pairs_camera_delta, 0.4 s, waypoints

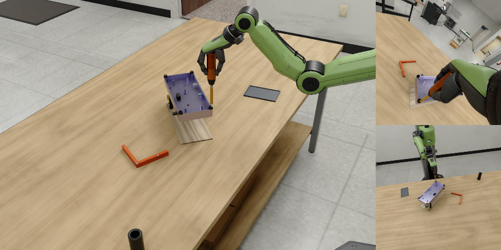R 82 -187 1356, 0 81 59, -94 -20 27, 21, tips 15 29 124, 23 64 125, 6 66 125, -10 43 56. Base. Camera 937, -4 -81 -58

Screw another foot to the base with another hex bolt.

position x=-2 y=-2 z=-1 rotation rx=+0.2 ry=+0.1 rz=-0.5 grip=-15 thumb thumb_x=+0 thumb_y=+21 thumb_z=-7 index index_x=-1 index_y=-7 index_z=-2 middle middle_x=+0 middle_y=-11 middle_z=-4 ring ring_x=+0 ring_y=+0 ring_z=+0 | base forward=+0 left=+0 turn_left=-0.1
